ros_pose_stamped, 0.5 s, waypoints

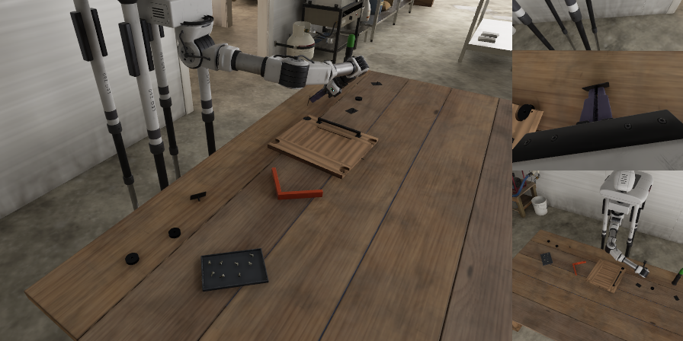R 546 360 29, -67 -22 -71, -31 95 0, 4. Base. Camera 1105 -910 672, -45 66 -60, 83 56 0
pose: {position: {x: 0.5462, y: 0.3599, z: 0.0290}, orientation: {x: 0.147, y: -0.912, z: 0.060, w: 0.379}}
gripper: {position: 0.0037}
base: {forward: 0.0000, left: 0.0000, turn_left: 0.000}

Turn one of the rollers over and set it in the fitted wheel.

pose: {position: {x: 0.5460, y: 0.3598, z: 0.0220}, orientation: {x: 0.140, y: -0.865, z: 0.078, w: 0.475}}
